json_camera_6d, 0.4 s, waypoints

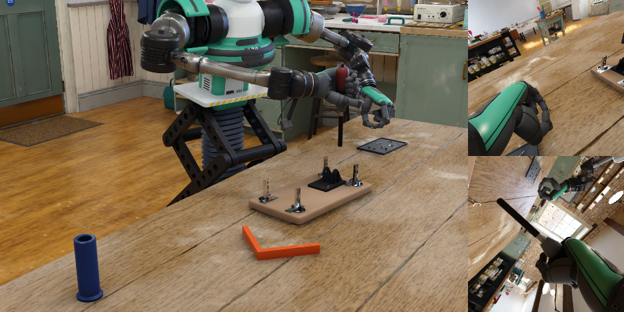R 321 -141 1516, 93 22 -28, 34 -27 90, 0, tips 35 62 103, 20 36 70, 5 35 70, -9 30 67, -21 28 66. L 408 -75 1849, -14 99 -3, -68 -8 73, 0, tips 18 -40 105, 19 -54 107, 6 -44 67, -10 -42 60, -21 -40 54. Base. Camera 594, -1 -95 -31
{"right": {"position": [0.321, -0.141, 1.516], "rotation": [-0.122, 0.939, 0.323, 0.336, -0.267, 0.903], "gripper": 0.000, "thumb": [0.035, 0.062, 0.103], "index": [0.020, 0.036, 0.070], "middle": [0.005, 0.035, 0.070], "ring": [-0.009, 0.030, 0.067], "little": [-0.021, 0.028, 0.066]}, "left": {"position": [0.408, -0.075, 1.849], "rotation": [-0.722, -0.123, -0.681, -0.677, -0.077, 0.732], "gripper": 0.000, "thumb": [0.018, -0.040, 0.105], "index": [0.019, -0.054, 0.107], "middle": [0.006, -0.044, 0.067], "ring": [-0.010, -0.042, 0.060], "little": [-0.021, -0.040, 0.054]}, "base": [0.000, 0.000, 0.000]}

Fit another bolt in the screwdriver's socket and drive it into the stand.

{"right": {"position": [0.361, -0.151, 1.549], "rotation": [-0.051, 0.821, 0.569, 0.319, -0.527, 0.788], "gripper": 0.000, "thumb": [0.034, 0.065, 0.102], "index": [0.022, 0.043, 0.056], "middle": [0.005, 0.043, 0.056], "ring": [-0.010, 0.040, 0.050], "little": [-0.022, 0.038, 0.046]}, "left": {"position": [0.404, -0.075, 1.834], "rotation": [-0.543, -0.292, -0.788, -0.829, 0.036, 0.558], "gripper": 0.000, "thumb": [0.018, -0.043, 0.104], "index": [0.019, -0.052, 0.106], "middle": [0.006, -0.044, 0.067], "ring": [-0.010, -0.042, 0.060], "little": [-0.021, -0.041, 0.054]}, "base": [0.000, 0.001, 0.000]}
